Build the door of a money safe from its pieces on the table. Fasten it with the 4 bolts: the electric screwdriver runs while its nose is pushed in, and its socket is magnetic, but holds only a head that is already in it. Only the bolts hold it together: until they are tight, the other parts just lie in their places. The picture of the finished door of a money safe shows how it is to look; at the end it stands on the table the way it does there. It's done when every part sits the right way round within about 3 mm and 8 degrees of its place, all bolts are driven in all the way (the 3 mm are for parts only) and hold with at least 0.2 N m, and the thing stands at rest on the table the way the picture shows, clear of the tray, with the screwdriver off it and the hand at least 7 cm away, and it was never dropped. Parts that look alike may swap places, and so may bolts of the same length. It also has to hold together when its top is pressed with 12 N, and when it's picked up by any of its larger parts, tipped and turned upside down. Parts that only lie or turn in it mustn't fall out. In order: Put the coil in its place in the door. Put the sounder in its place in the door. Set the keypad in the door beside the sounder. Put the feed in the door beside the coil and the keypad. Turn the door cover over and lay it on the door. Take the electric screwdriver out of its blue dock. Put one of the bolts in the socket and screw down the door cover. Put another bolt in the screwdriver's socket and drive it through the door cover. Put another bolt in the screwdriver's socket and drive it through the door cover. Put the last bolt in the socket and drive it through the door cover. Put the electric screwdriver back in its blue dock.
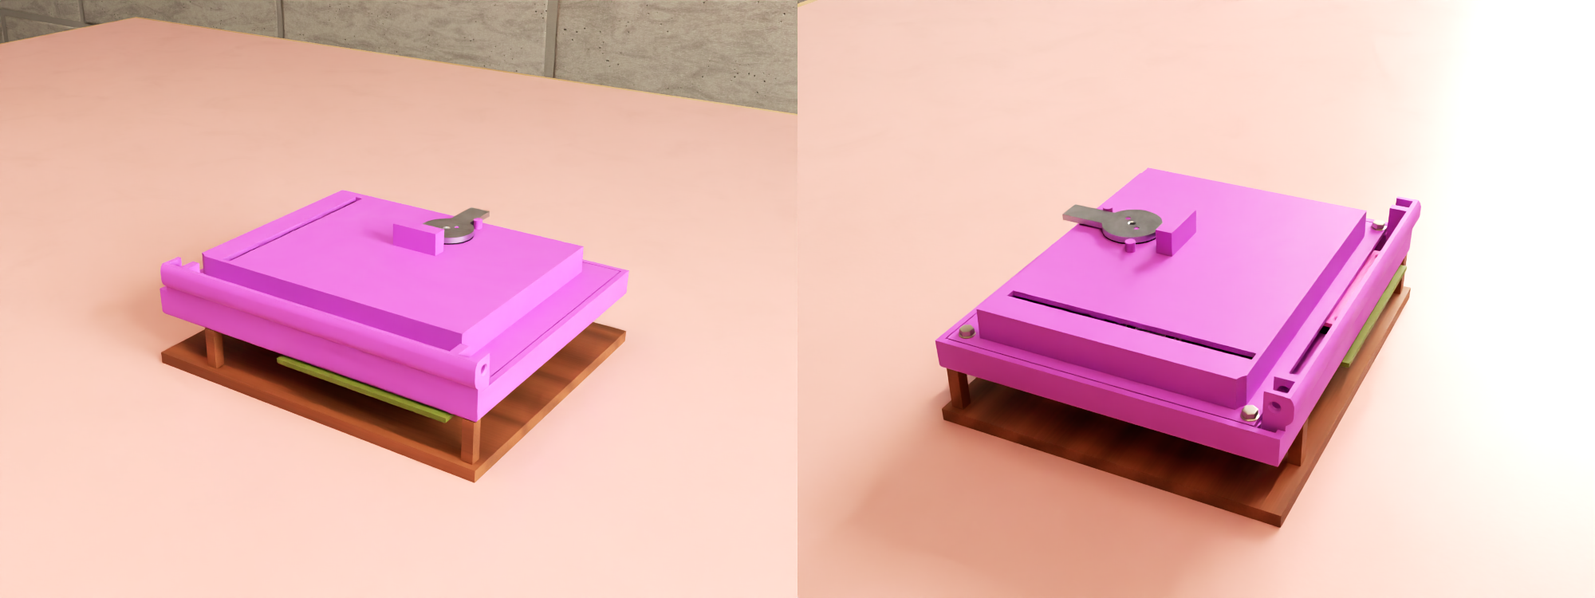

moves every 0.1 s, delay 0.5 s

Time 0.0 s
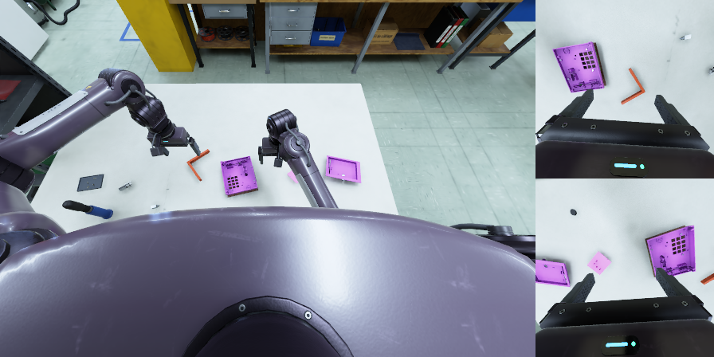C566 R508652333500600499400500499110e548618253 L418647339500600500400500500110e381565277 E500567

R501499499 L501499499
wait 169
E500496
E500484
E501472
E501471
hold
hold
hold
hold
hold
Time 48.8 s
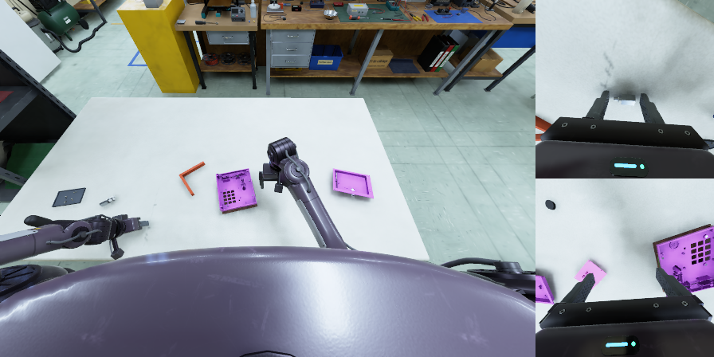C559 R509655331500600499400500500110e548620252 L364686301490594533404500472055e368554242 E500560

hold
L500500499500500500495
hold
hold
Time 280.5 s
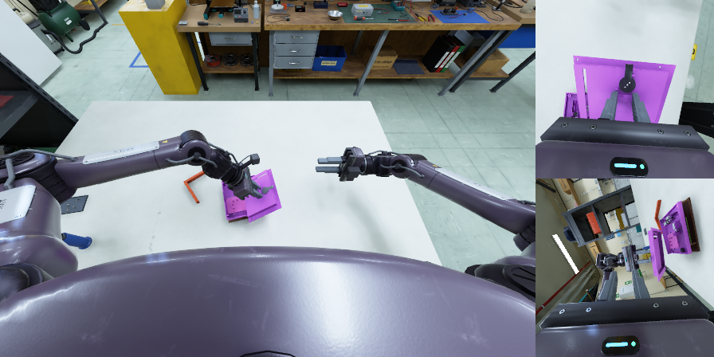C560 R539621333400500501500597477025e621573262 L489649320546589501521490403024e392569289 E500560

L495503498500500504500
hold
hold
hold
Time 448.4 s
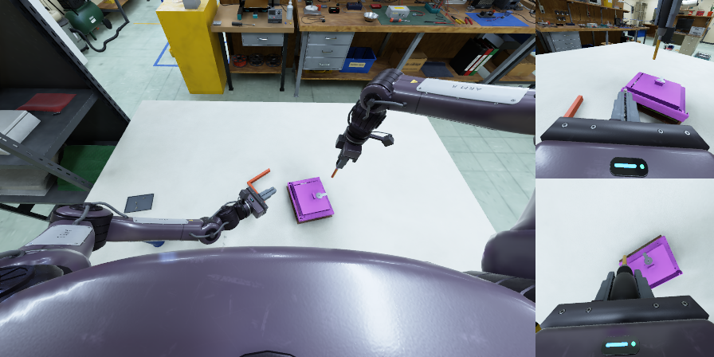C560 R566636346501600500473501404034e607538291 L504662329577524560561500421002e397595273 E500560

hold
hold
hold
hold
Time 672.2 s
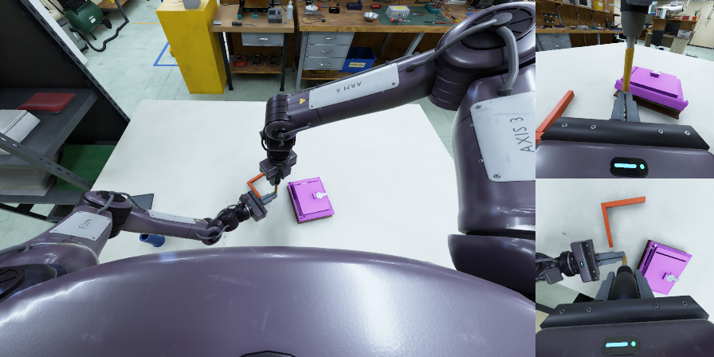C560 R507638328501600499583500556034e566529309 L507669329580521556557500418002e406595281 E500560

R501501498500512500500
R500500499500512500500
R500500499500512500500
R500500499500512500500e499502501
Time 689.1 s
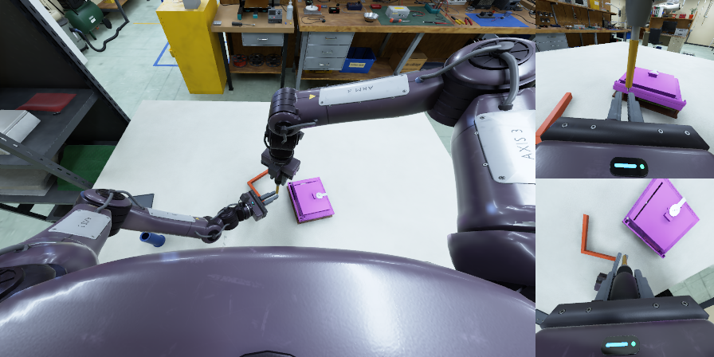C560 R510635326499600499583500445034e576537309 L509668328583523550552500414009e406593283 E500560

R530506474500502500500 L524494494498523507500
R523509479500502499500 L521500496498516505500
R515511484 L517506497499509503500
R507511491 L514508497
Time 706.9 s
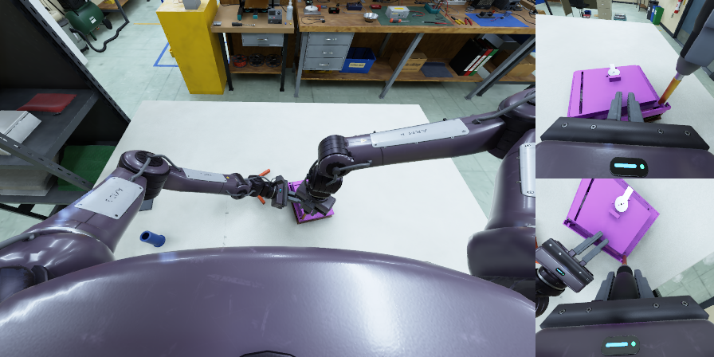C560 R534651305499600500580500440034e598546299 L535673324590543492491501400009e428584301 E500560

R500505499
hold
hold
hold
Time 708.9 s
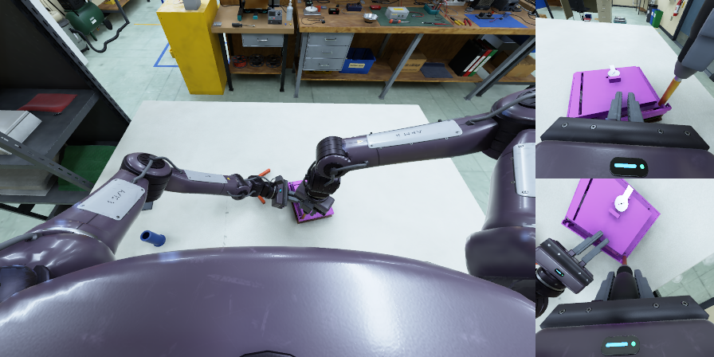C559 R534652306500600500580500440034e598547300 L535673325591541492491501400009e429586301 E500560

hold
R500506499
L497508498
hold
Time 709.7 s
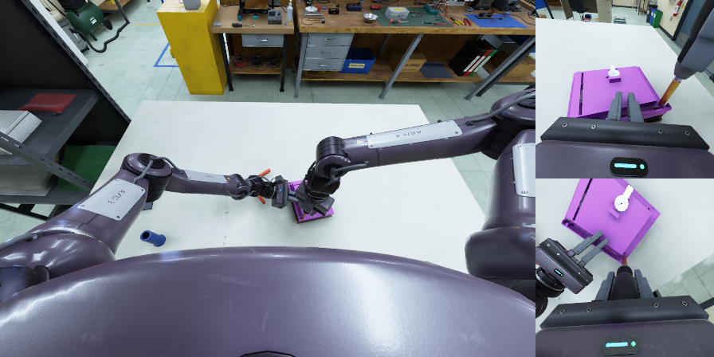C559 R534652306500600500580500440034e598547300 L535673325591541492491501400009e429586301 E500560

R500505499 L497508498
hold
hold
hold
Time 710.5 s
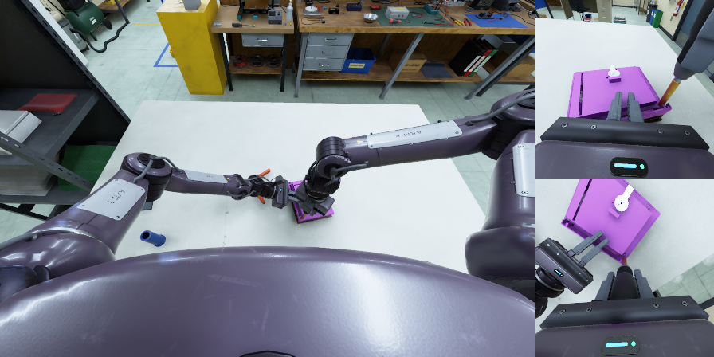C559 R534652306500600500580500440034e598547300 L535673325591541492491501400009e429586301 E500560

hold
hold
Re499499501
R501504500
R501502500e500494503
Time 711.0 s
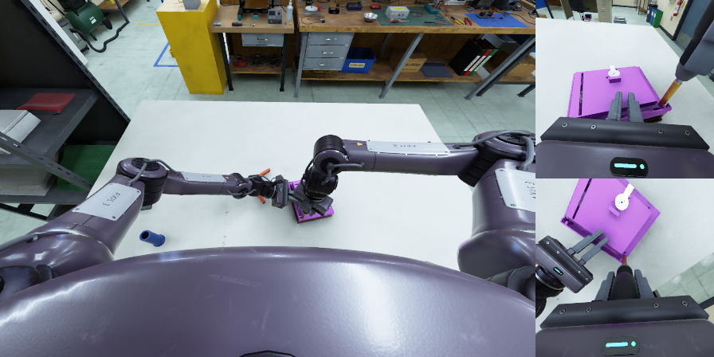C559 R534652305500600499580500440034e603565292 L535672325591541492491501400009e426587299 E500560

R502500500
R502499500e500492503
R502498500
R501497500e499491504
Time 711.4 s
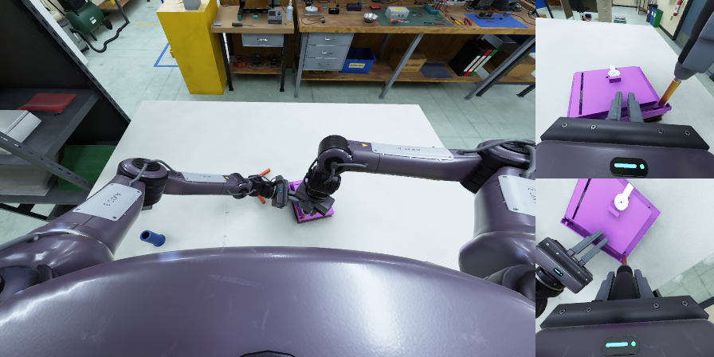C559 R534652306499600499580500440034e603565292 L535673325591541492491501400009e427588299 E500560

R501496500e498489504
R501492501e498488505 Le502502500
R501487500e498486505
R499483499e499483504
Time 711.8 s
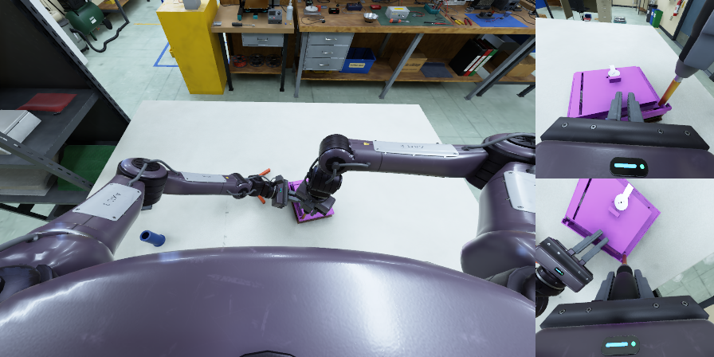C559 R534651305499600499580500440034e604562293 L535672325591541492491501400009e427588299 E500560

R498480500e499478504 L496505498e500500502
R499478499e500476503 L496501498500499504500
R500476499e500475501 L494495498e492493504
R499480500e500479500 L491487499500500503500
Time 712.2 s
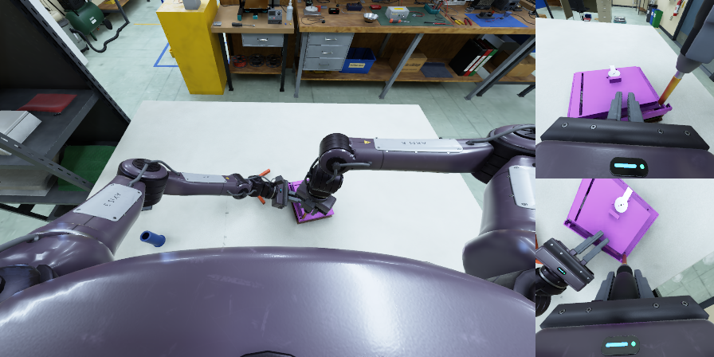C560 R535648305500600499580500440034e603557294 L535672325591541492491501400009e426588299 E500560

R499488498 L486482499e481487505
R499492499 L480477501
L479479500
L484487499
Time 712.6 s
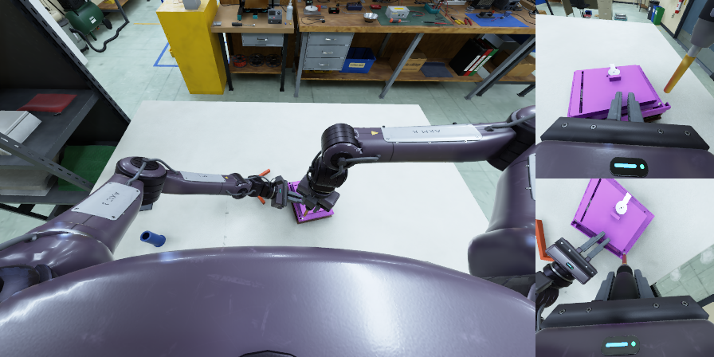C560 R534640305499600500580500440034e602547295 L534672324589544493492501400009e425586299 E500560

L491491500
hold
L499499499
hold
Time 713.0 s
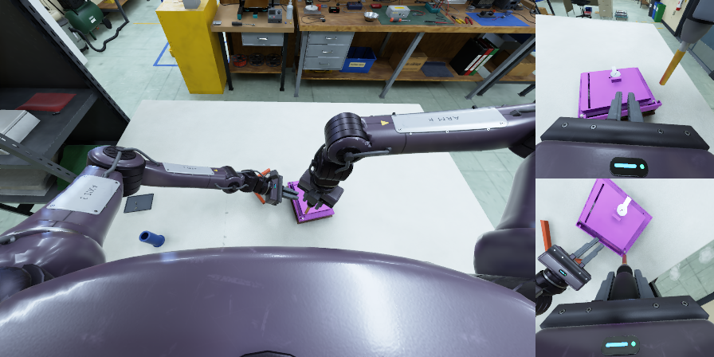C560 R534635305500600499580500440034e602542295 L526663324589546493492501400009e415578300 E500560

hold
hold
hold
hold
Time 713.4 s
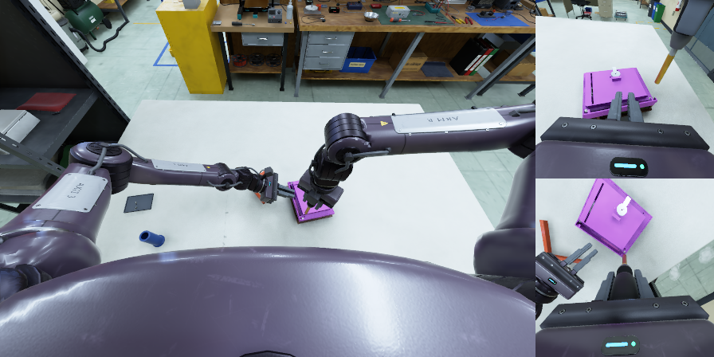C560 R534635305500600500580500440034e602542295 L524660325589546493492501400009e413576300 E500560

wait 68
L499499499
L494500499499499501500
L487501498498499502500
L478502498497498504500
L469503498497497506500
L459503498496497508500
L452504497494496509500
L449505497494496510500
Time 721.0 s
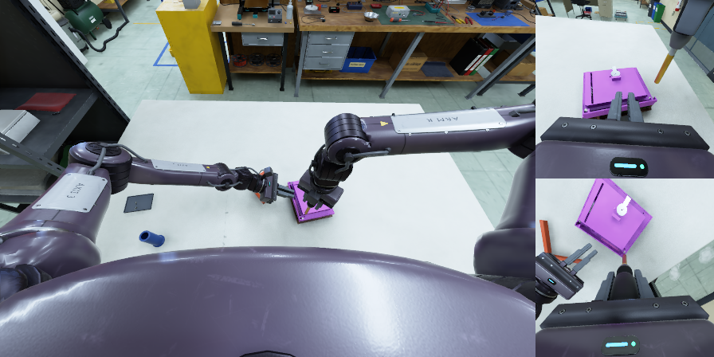C560 R534635305500600499580500440034e602542295 L522661325588547493492499400009e411575299 E500560

L449505497494496510500
L451505498495495509500
L453504498495495509500
L452504497495495510500e482490485
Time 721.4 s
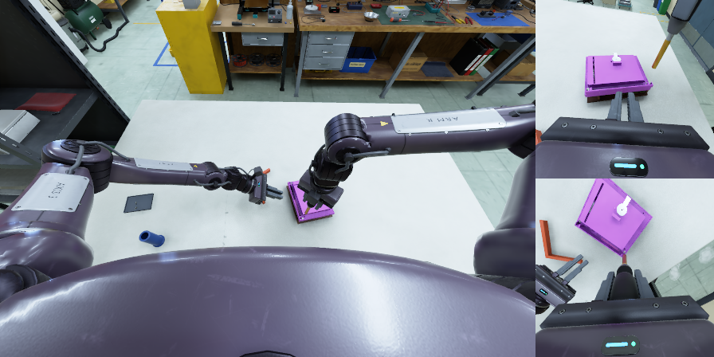C560 R534635305500600499580500440034e602542295 L507662324583555494497493400009e401569296 E500560

L451504497495495510500
L449504497495495510500e483494482
L449504497495495510500
L451504497496494509500
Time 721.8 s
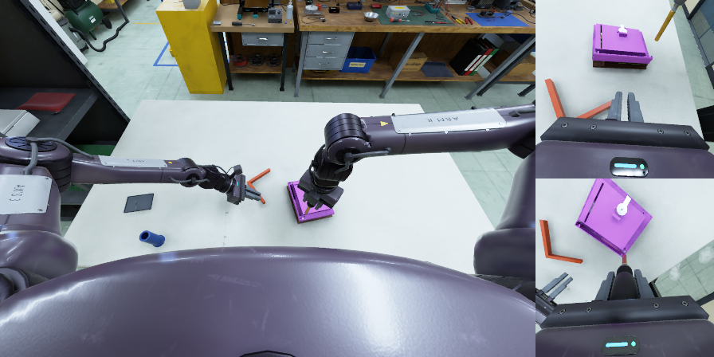C560 R534635305500600499580500440034e603542295 L485665323575566495506485401009e391562290 E500560

L454503499496494509500
L453504498496494510500e491496487
L450504498496494510500
L449504497497493510500
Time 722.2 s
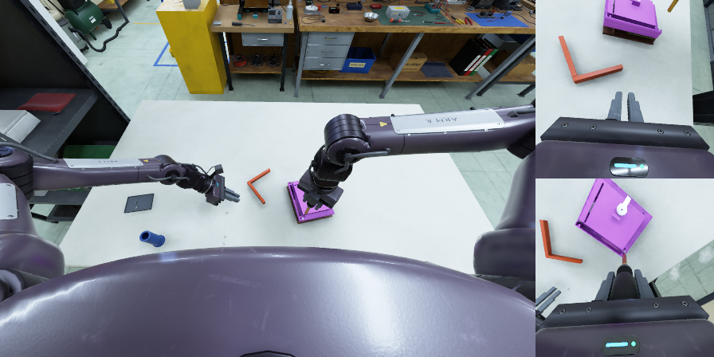C560 R534636305500600499580500440034e603542295 L463667323565576495517479404009e383559282 E500560

L450504497497493510500
L449504497497493510500
L450504497497493510500e495500489
L452503496498493509500
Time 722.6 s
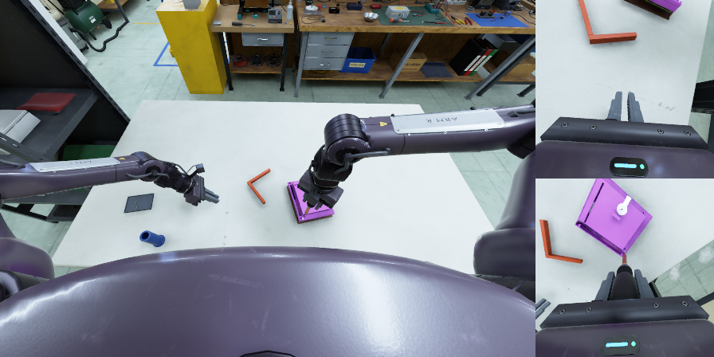C560 R534636305500600500580500440034e603542295 L441669322554584496529476407009e378556275 E500560

L453502496498493509500
L452502497498493509500
R501499499500500501500 L451503497498493510500
L450503498499493510500
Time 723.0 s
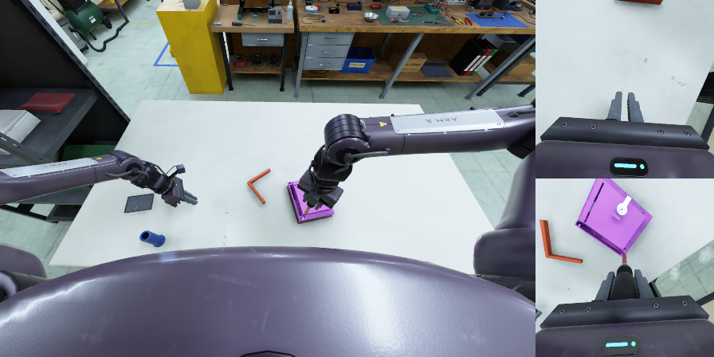C560 R535636305500600499580500440034e603543295 L418671321541591497543478412009e375555269 E500560

L450504498499492510500
L451504497499492510500
L453503497500493509500
L452502497500493509500
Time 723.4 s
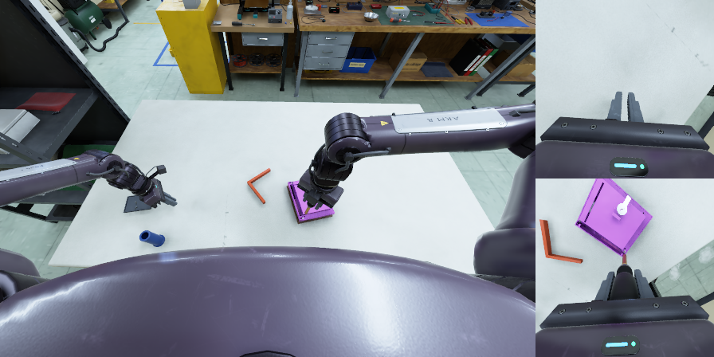C560 R535635305500600499580500440034e603542295 L397672320529596498555481418009e373553265 E500560

L452502497500493509500
L459505497500494508500
L468508497500495507500
L481510499501496505500
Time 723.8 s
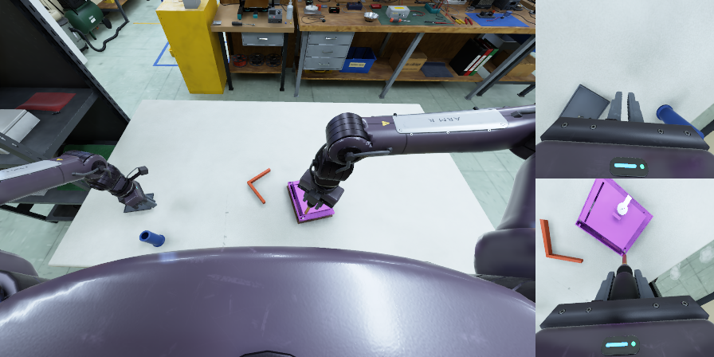C560 R535635305499600499580500440034e604542295 L375674319515599499566489426009e373554264 E500560

L491511499
L498509499
L500506499
hold
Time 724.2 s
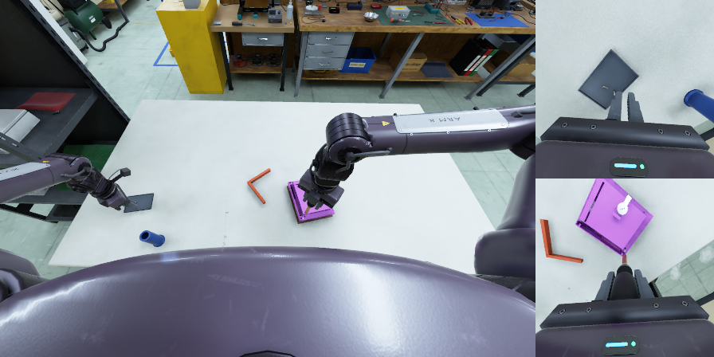C560 R535635305499600499580500440034e604542295 L355676318504600499574497433009e374556266 E500560

L501500499
hold
hold
hold
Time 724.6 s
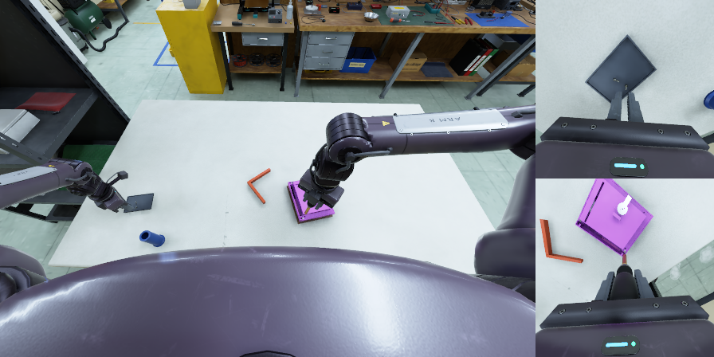C560 R535635305499600499580500440034e604542295 L351681318501600500576500435009e376559268 E500560

hold
L501498499
hold
hold
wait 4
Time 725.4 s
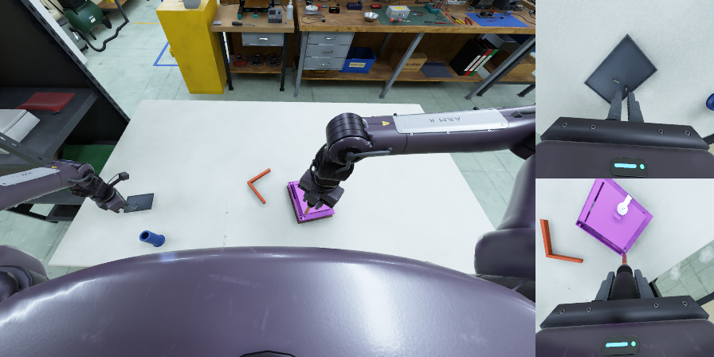C560 R535635305499600499580500440034e604542295 L351681318500600500576500435009e376559268 E500560

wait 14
L502499499500499500504
L503501501500497500500
L504503502500496501500
L505504502500496501500
L504505501500497500504
L502505500
L501504499500499500497
L501502499
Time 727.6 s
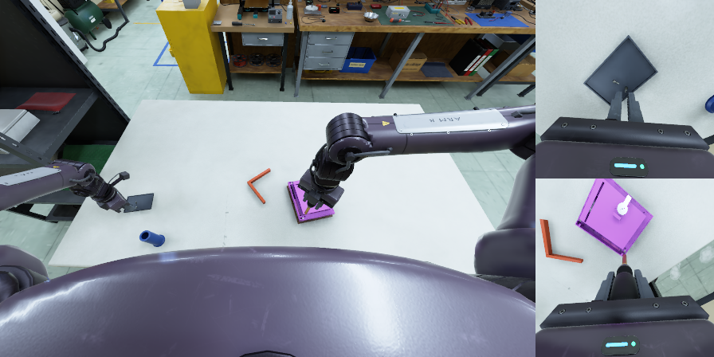C560 R535635305499600499580500440034e604542295 L352682319500600500578500437009e376560269 E500560

L501501499
hold
L501501499500501500507
hold
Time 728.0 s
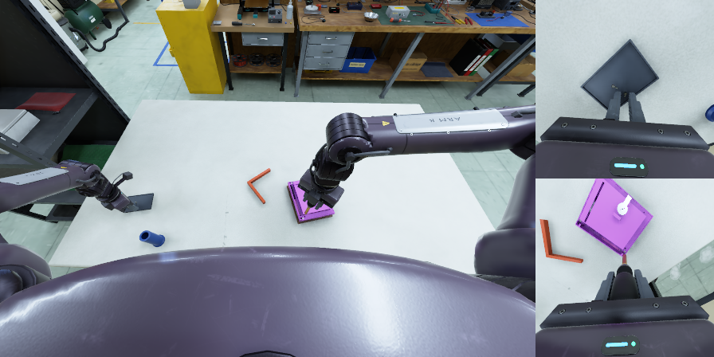C560 R535635305499600499580500440034e604542295 L353685319500600500580500440013e377562271 E500560

hold
L500501500500500500497
L500501500500500500507
L500501499501500501500
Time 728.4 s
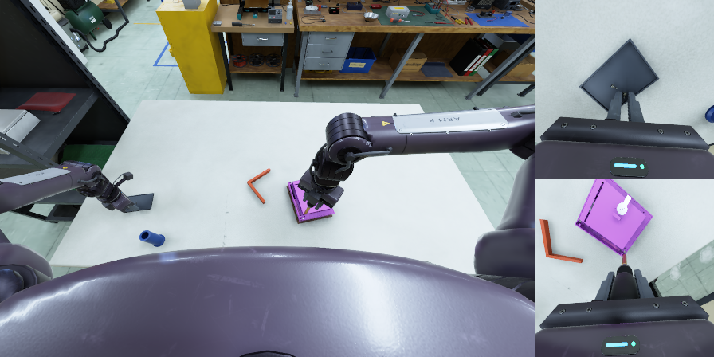C560 R534635305499600499580500440034e603542295 L353685320500600499580499440011e377562272 E500560

hold
hold
L499501500500500500507
hold
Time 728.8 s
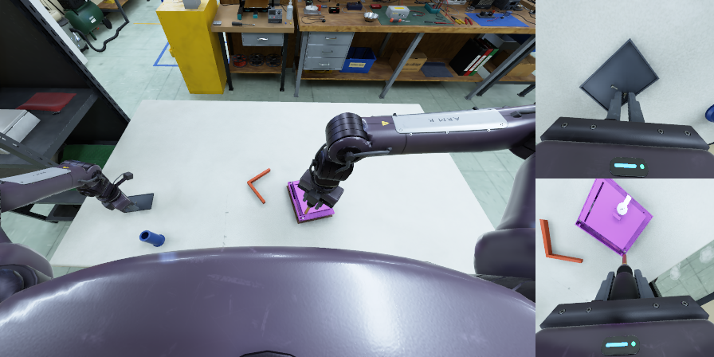C560 R534635305499600499580500440034e603542295 L353685320501600499580499440011e378562272 E500560

hold
hold
hold
L500501499501500500507
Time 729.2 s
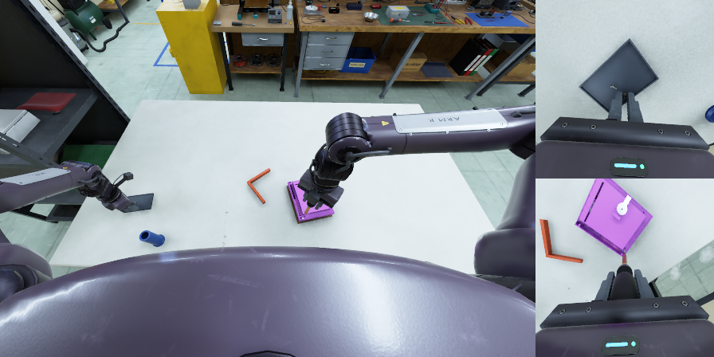C559 R534635305499600499580500440034e603542295 L353685320500600499580499440008e377562272 E500560

hold
hold
L501501499
hold
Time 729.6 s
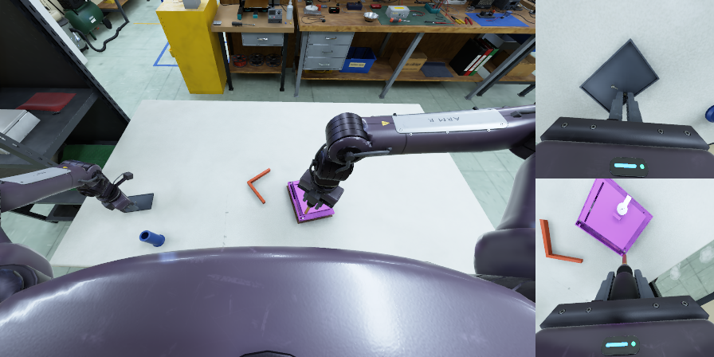C560 R534635305499600499580500440034e603542295 L352685320500600499580499440007e377562272 E500560

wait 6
L501500499
L501499499
L501496499
L503494501
L506493503
L509495506
L511497508
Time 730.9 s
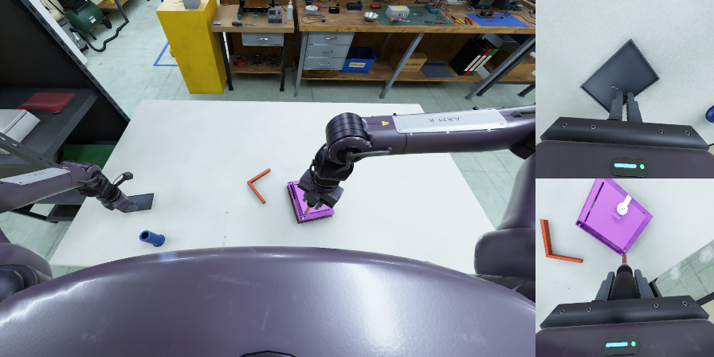C560 R535635305499600499580500440034e603542295 L353685320500600500580499440006e377562271 E500560

L512499509
L510500507
L507502504
L503503501
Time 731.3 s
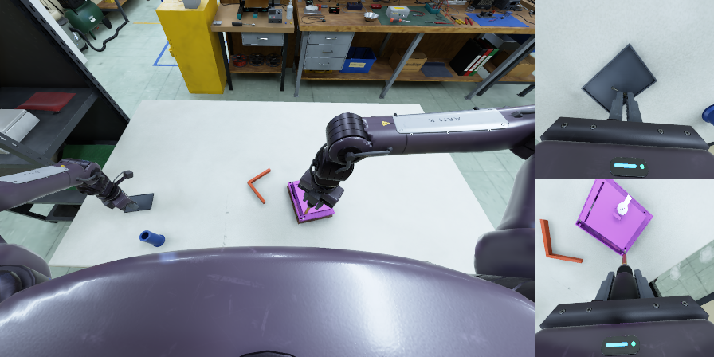C560 R535635305499600499580500440034e604542295 L354683321500600500580500440006e377561271 E500560

L501502499
L501501498
hold
hold
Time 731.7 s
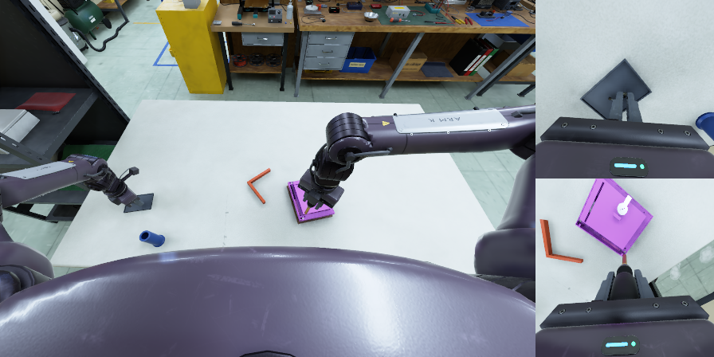C560 R535635305499600499580500440034e604542294 L359684324500600500580499440006e379562273 E500560

hold
L501499499
hold
hold
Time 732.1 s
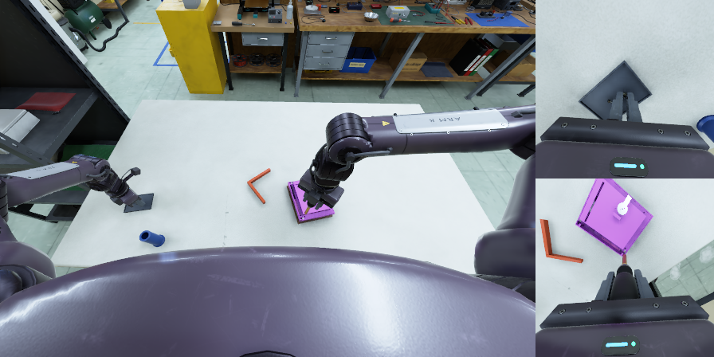C560 R535635305499600499580500440034e604542295 L359685325500600500580500440006e379562274 E500560

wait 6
L501499499500500501514
L501499499500500501504
hold
hold
hold
hold
L501498499
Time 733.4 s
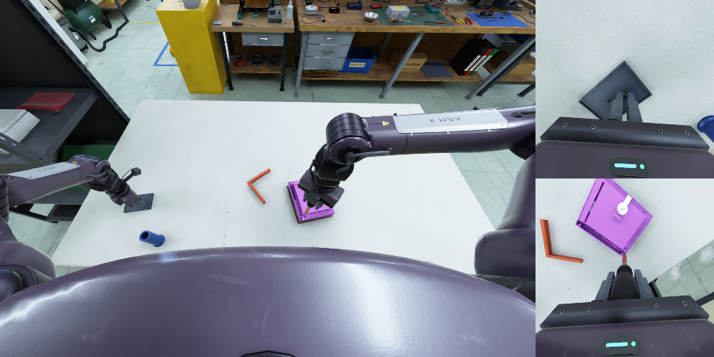C560 R535635305499600499580500440034e604542295 L359685325500600500580500440006e379563274 E500560

hold
hold
L501498499
L501496499500500500503
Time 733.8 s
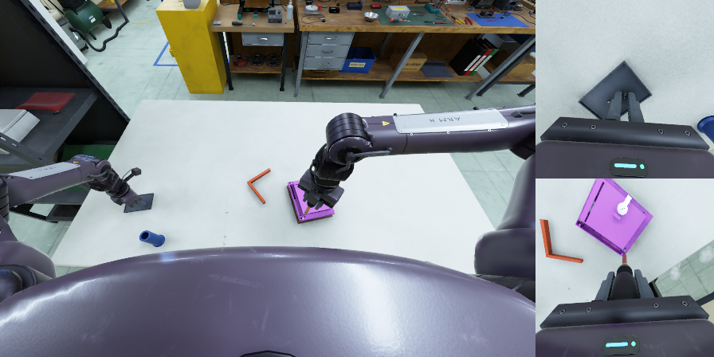C560 R535635305499600499580500440034e604542295 L359685325500600500580500440010e379563274 E500560

L500494498
L499493497
L499492496
L499492496500500500497
L500493496
L500495497
L500497498
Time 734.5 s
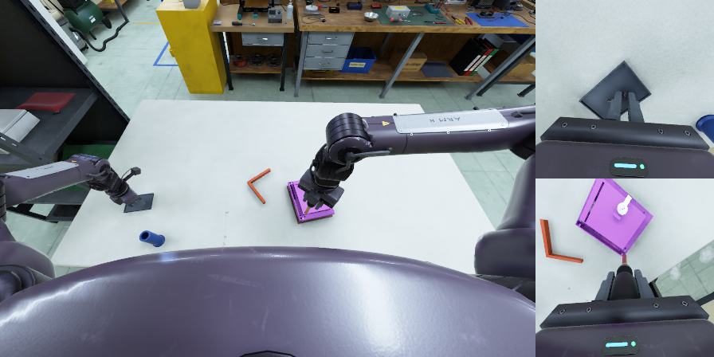C560 R535635305499600499580500440034e604542295 L358684324500600500580500440010e378561273 E500560

hold
hold
hold
hold
